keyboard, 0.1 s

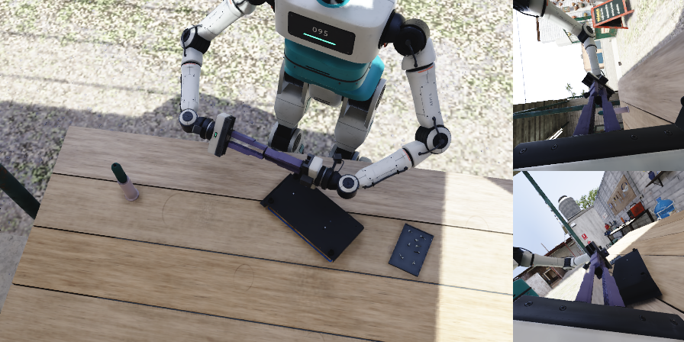R -41 1485 823, 90 1 -45, -32 71 -63, 18. L -17 1485 812, -90 0 44, 0 100 0, 16. Base. Camera 1661, -3 89 45, 100 4 0

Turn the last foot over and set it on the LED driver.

R> z15 L> x16
